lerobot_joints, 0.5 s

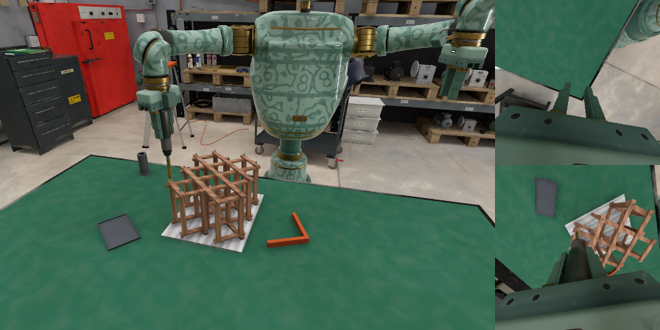R joints 93 65 -88 82 -125 110 -78, 489 -447 333, 1 2 -100, -87 49 0, 34. L joints 110 58 -91 96 145 -127 -8, 465 335 446, 0 0 -100, -100 5 0, 26. Torso joints 418. Base. Camera 1241 -232 628, -88 2 -47, 2 100 2
{"right_j1.pos": 92.9, "right_j2.pos": 64.8, "right_j3.pos": -88.2, "right_j4.pos": 82.5, "right_j5.pos": -124.7, "right_j6.pos": 109.7, "right_j7.pos": -78.3, "right_grip.pos": 31, "left_j1.pos": 110.0, "left_j2.pos": 57.7, "left_j3.pos": -91.0, "left_j4.pos": 95.7, "left_j5.pos": 145.1, "left_j6.pos": -127.1, "left_j7.pos": -8.4, "left_grip.pos": 24, "t1.pos": 418.0, "forward.pos": 0.0, "left.pos": 0.0, "turn_left.pos": 0.0}

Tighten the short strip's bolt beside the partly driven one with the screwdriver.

{"right_j1.pos": 93.0, "right_j2.pos": 64.8, "right_j3.pos": -88.2, "right_j4.pos": 82.6, "right_j5.pos": -124.8, "right_j6.pos": 109.8, "right_j7.pos": -78.3, "right_grip.pos": 22, "left_j1.pos": 110.0, "left_j2.pos": 57.7, "left_j3.pos": -91.0, "left_j4.pos": 95.8, "left_j5.pos": 145.0, "left_j6.pos": -127.0, "left_j7.pos": -8.4, "left_grip.pos": 24, "t1.pos": 418.0, "forward.pos": 0.1, "left.pos": 0.1, "turn_left.pos": 0.0}
